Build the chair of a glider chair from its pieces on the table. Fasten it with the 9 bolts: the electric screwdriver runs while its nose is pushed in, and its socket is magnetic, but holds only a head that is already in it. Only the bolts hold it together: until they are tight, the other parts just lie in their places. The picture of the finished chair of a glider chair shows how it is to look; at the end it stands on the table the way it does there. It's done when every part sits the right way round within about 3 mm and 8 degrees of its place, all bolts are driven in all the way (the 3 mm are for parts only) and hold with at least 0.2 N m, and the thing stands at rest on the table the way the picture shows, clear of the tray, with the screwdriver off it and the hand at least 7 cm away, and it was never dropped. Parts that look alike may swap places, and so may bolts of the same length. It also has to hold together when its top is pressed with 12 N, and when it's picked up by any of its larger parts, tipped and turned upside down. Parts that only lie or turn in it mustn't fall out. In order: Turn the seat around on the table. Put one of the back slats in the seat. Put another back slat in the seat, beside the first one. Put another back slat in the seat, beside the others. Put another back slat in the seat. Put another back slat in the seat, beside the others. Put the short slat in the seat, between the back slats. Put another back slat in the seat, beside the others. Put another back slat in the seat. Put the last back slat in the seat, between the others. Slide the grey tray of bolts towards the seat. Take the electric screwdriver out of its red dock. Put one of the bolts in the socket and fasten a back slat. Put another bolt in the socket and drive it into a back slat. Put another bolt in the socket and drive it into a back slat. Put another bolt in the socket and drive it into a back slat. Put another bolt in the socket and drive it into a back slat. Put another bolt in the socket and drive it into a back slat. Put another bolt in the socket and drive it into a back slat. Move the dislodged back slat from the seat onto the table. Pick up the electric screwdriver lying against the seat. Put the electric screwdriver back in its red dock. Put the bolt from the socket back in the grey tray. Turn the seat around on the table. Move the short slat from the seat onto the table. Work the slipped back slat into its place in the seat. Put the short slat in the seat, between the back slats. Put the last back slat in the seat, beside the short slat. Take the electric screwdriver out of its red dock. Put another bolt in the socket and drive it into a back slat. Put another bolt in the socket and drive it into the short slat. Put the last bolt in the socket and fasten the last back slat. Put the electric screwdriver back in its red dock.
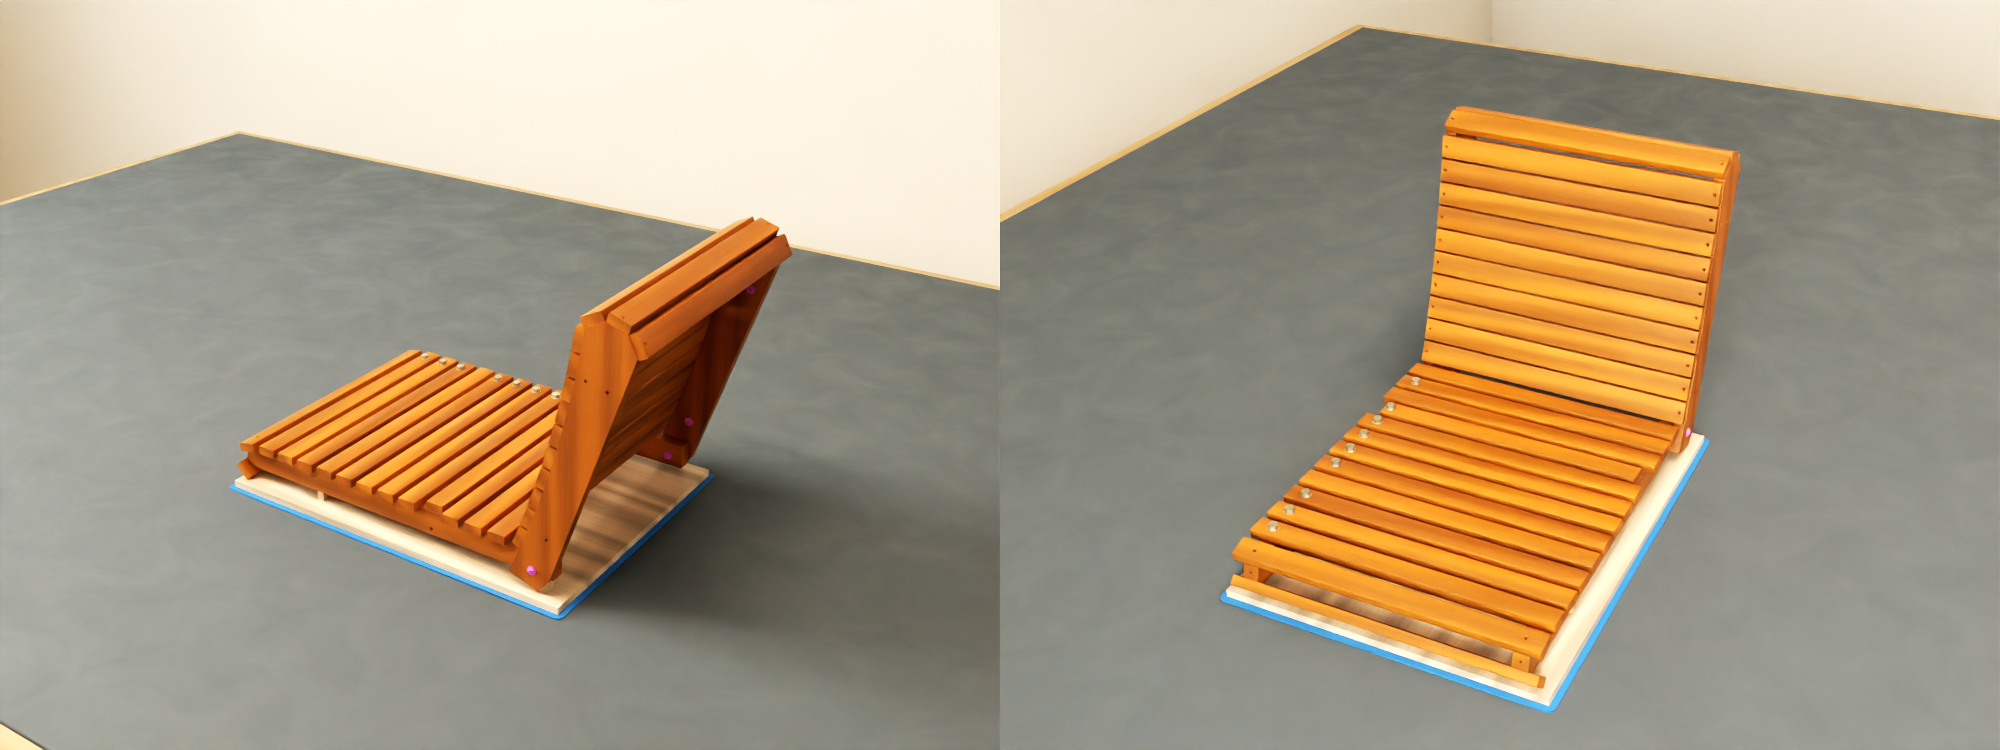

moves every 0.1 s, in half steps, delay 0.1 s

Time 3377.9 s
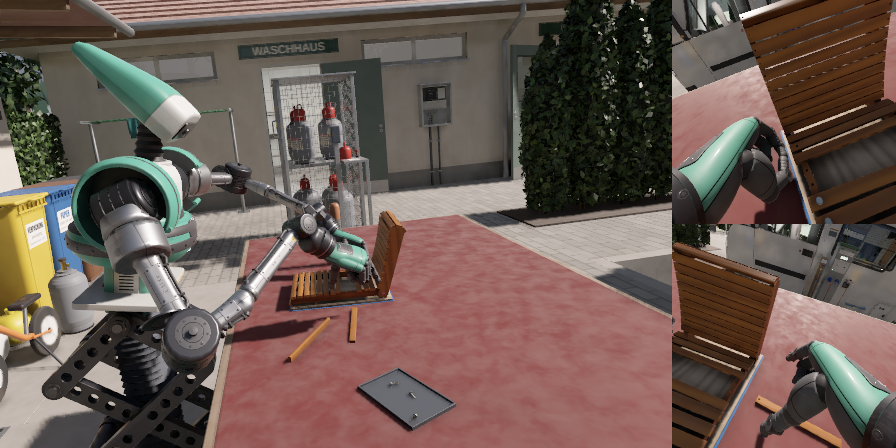C513 R506599514505592538600495501069t515490623i515604624m506543574r490540566l478539560e431590432 L509616583507592463400505494000t517459605i520451607m506455562r490457555l478458551e413544642

Rt500498500
hold
Rt500501500i500499500
Rt500507502i500494502
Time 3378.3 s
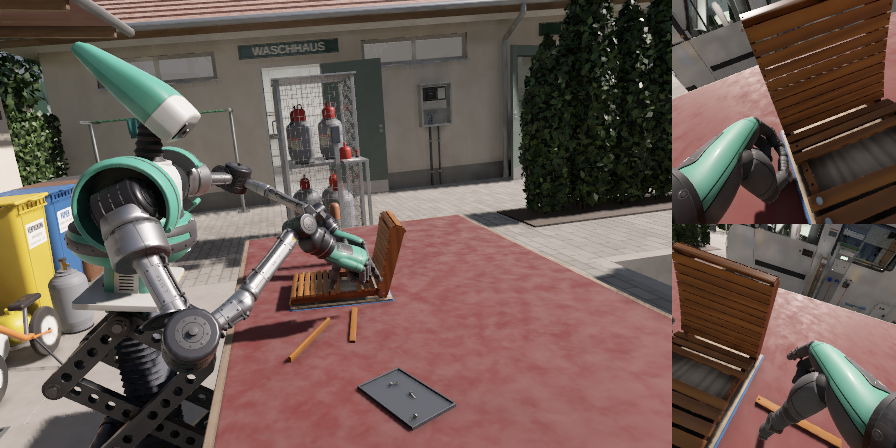C513 R506599514505592538600495501072t515487623i515606624m506543574r490540566l479539560e431590432 L509616583507592463400505494000t517459605i520451607m506455562r490457555l478458551e413544642

Rt500512502i500489502
Rt500514501i500485499
Ri500488497
Ri500490491
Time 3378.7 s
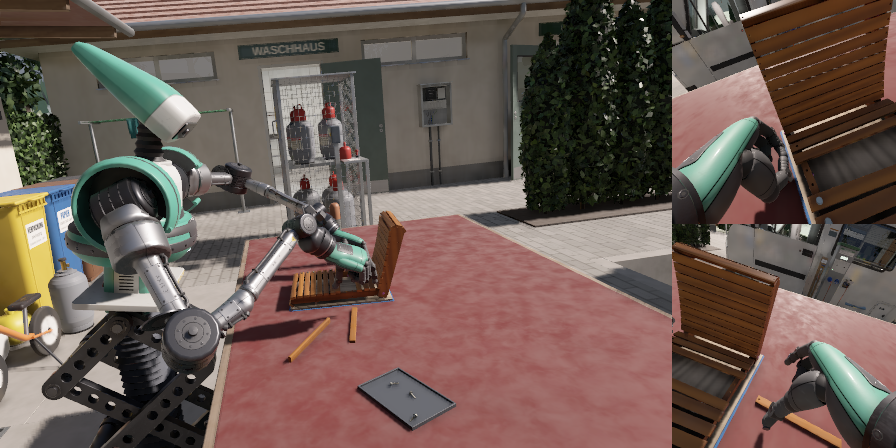C513 R506599514505592538600495501053t515499625i515591625m506543574r490540566l479539560e431590432 L509616583507592463400505494000t517459605i520451607m506455562r490457555l478458551e413544642

Ri501490484
Rt500500497i500495491
Rt500504494i500497493
Rt500510486i500499496
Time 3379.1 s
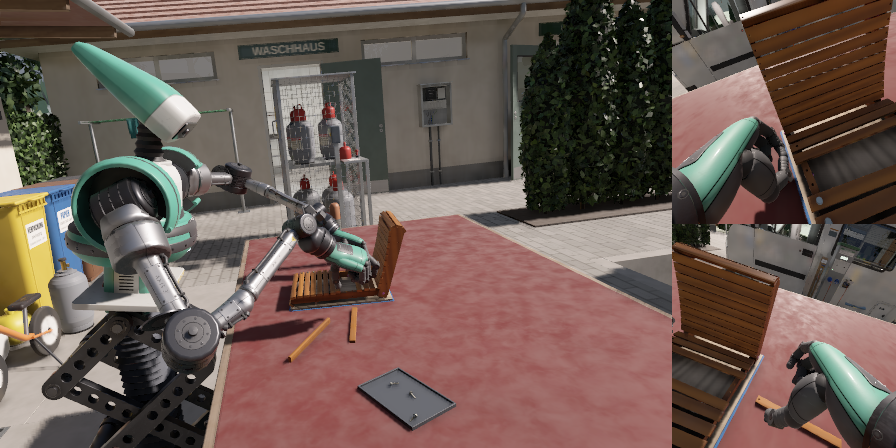C513 R506599514505592538600495501043t515504624i516580611m506543574r490540566l479539560e431590432 L509616583507592463400505494000t517459605i520451607m506455562r490457555l478458551e413544642

Rt501514489i500496499r500500499
Rt501519498i502487495m500500497r500500497l500500498
Rt502524499i504479491l501500497
Rt499490503i500503499m500500499r500500499l501500500
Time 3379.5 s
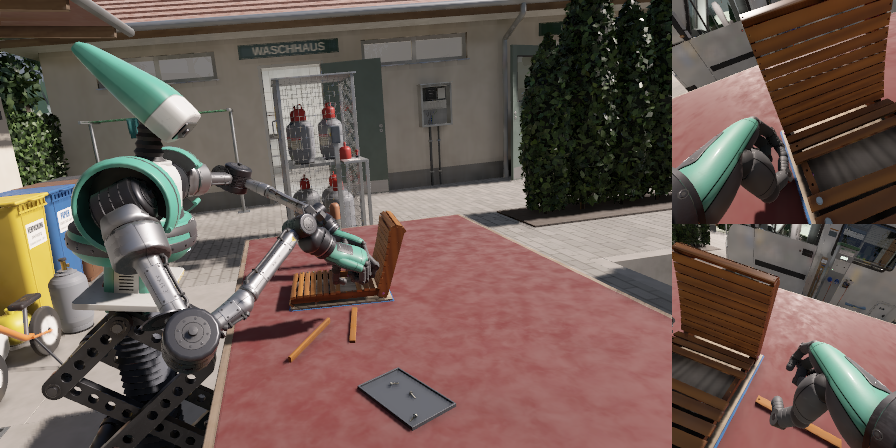C513 R506599514505592538600495501020t516522615i517571607m506543573r490540565l478539558e431590432 L509616583507592463400505494000t517459605i520451607m506455562r490457555l478458551e413544642

Rt499486497i499506503m500500502r500500502
Rt499487492i499500505l500500502
Rt501504491i501492501
Rt501509494
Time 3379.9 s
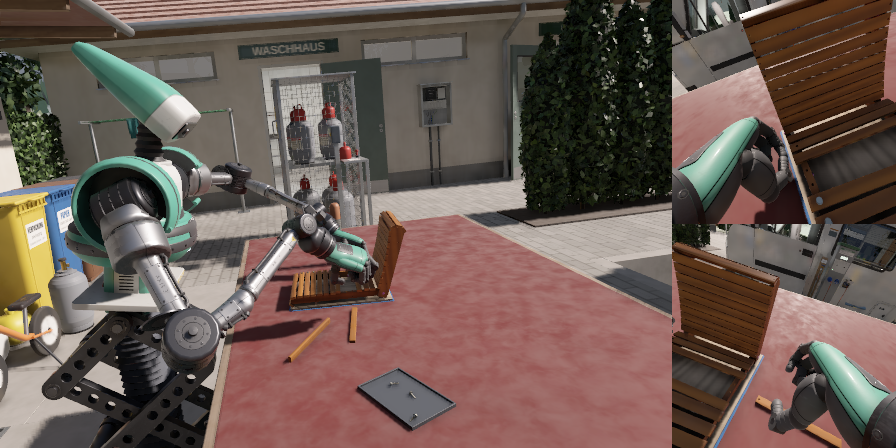C513 R506599514505592538600495501026t516515611i517569608m506543574r490540566l479539559e431590432 L509616583507592463400505494000t517459605i520451607m506455562r490457555l478458551e413544642

Rt501509498i501495500
Rt501510499i500497500
hold
Rt500502499i500496498
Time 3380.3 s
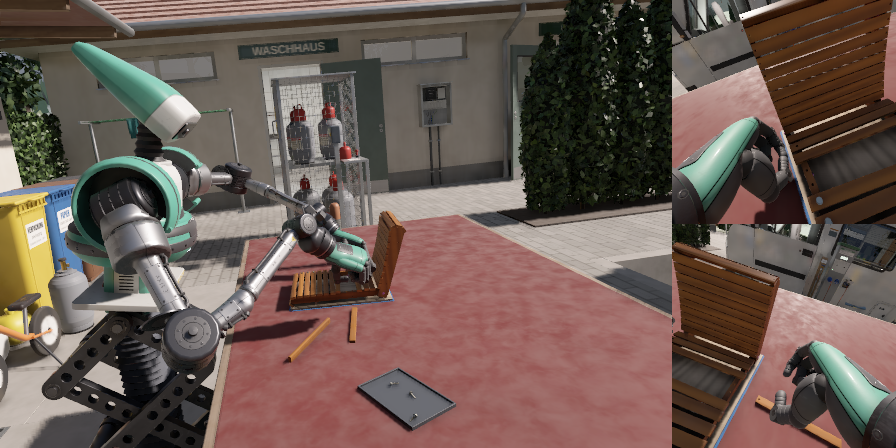C513 R506599514505592538600495501011t517527607i518562608m506543574r490540566l479539559e431590432 L509616583507592463400505494000t517459605i520451607m506455562r490457555l478458551e413544642

Rt500507496i502489494m500500498r500501498l500500498
Rt502515492i504482489m500500497r500500497
Rt502517492m500500497r500500497l501500497
Rt500497503i498510505m500500502r500500502l500500502
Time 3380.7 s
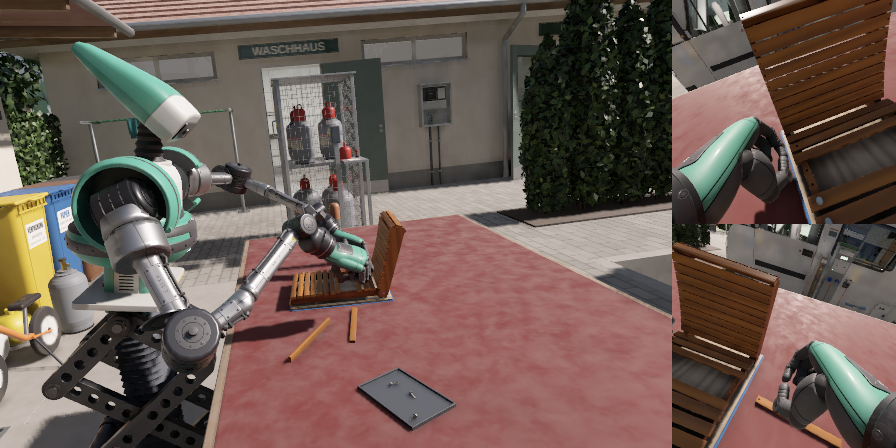C513 R506599514505592538600495501000t518537602i520550601m507543572r490540564l478539558e431590432 L509616583507592463400505494000t517459605i520451607m506455562r490457555l478458551e413544642

Rm500500502r500500502l500500502
Rm500500502
Rm500500501r500500501
hold
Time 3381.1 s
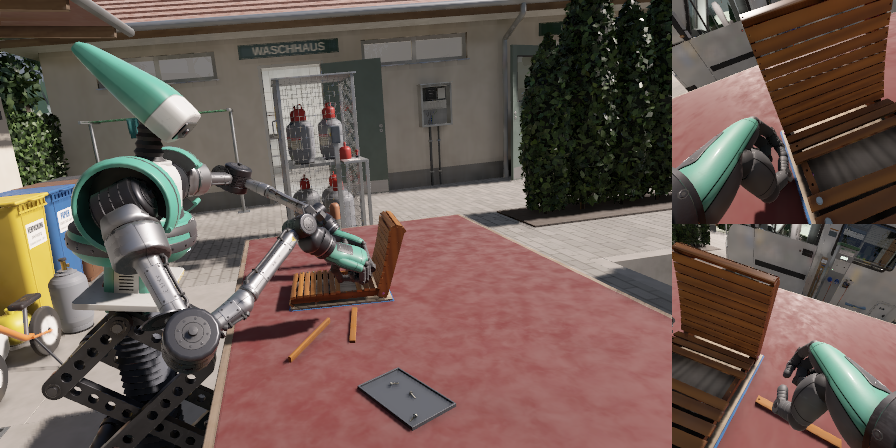C513 R506599514505592538600495501005t518533606i518561607m507543573r490540565l478539559e431590432 L509616583507592463400505494000t517459605i520451607m506455562r490457555l478458551e413544642

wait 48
R499500502t500501500i500499500
R506514513t500505500i501495500
R515532529
R522548543i501495500
R523554549i500495500
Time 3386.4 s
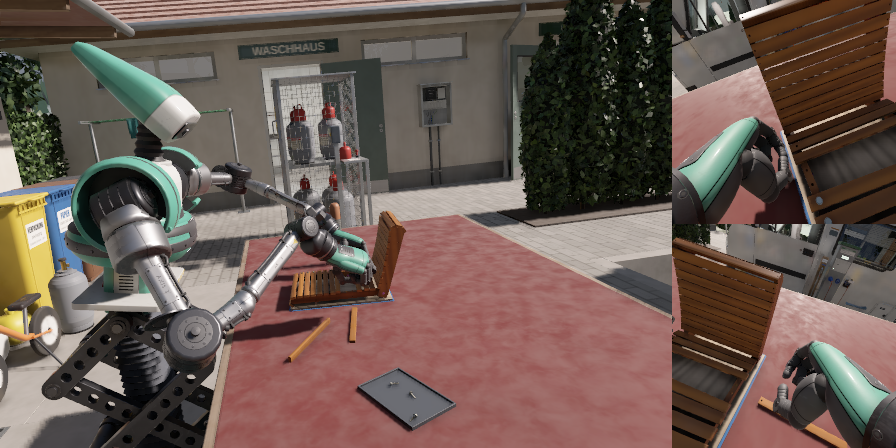C513 R507602517504592538600495501000t518536606i519558608m507543574r490540566l478539559e431591435 L509615583507592463400505494000t517459605i520451607m506455562r490457555l478458551e413544642

R521552545i500495500
R516544537t500501500i500495500
R511528527t500502500
R504516519t500504500
